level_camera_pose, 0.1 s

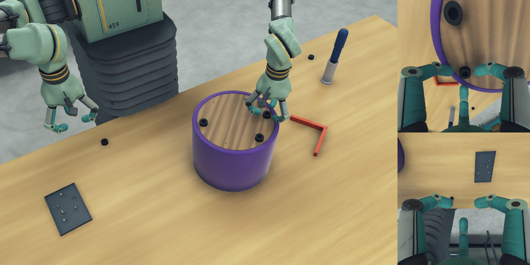R -315 688 627, 0 100 1, -100 0 -1, 44, tips 0 -30 132, 26 15 132, -26 15 132. L 206 772 738, 0 100 0, -100 0 -1, 42, tips 0 29 133, 25 -15 132, -26 -14 133. Base. Camera 973, 0 76 65, 100 0 0
R421672407500600501400500499044t500500500i500500500m500500500 L552693434500600500400500499042t500500500i500500500m500500500 B500500500

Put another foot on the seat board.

R421672407500600500400500499044t500499500i500499500m499500500 L553687439500600500400500499042m500500499
